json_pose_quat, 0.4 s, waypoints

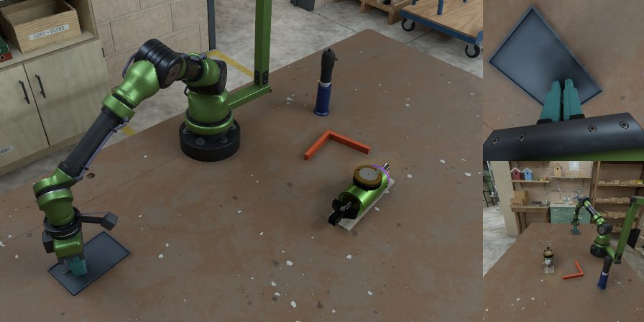R 170 -481 15, 0 0 -100, 93 -38 0, 8. Camera 884 -635 871, -58 49 -65, 65 76 0
{"arm": {"position": [0.170, -0.481, 0.015], "rotation": [0.000, 0.829, 0.559, 0.000], "gripper": 0.008}}

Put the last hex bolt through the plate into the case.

{"arm": {"position": [0.172, -0.478, 0.032], "rotation": [-0.001, 0.829, 0.559, 0.003], "gripper": 0.000}}
